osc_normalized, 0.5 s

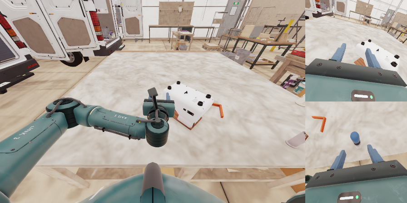R 328 -772 240, 62 0 -78, 1 -100 1, 66. L 480 -30 277, 99 -9 -13, -9 -100 0, 60. Base. Head 0 40. Camera 114 0 548, 77 0 -64, 0 -100 0

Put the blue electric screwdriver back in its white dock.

[-0.224, -0.007, 0.482, 0.000, 0.000, 0.000, -0.20, 0.000, 0.000, 0.000, 0.000, 0.000, 0.000, -0.09, 0.000, 0.000, 0.000, 0.000, 0.000]
